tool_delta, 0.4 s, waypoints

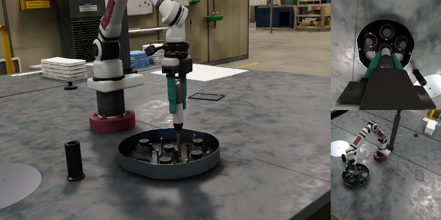R 22 272 1000, -1 100 0, -60 0 -80, 35. Camera 435, -1 27 96, 100 5 0

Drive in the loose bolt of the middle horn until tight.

R500500505500502500465
